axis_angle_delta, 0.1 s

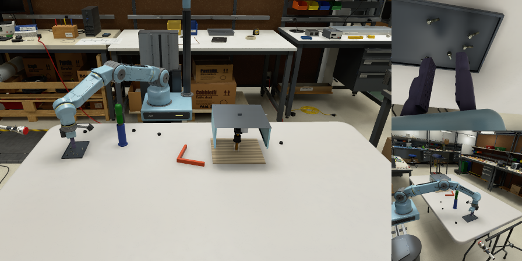R 651 -366 47, -1 2 -100, 92 39 0, 26. Base. Camera 1882 163 811, -87 4 -49, 4 100 1

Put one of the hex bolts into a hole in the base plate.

position: 0.2 -0.5 -0.4; rotation: -0.16 -0.07 -0.98 4.1; gripper: 2.6
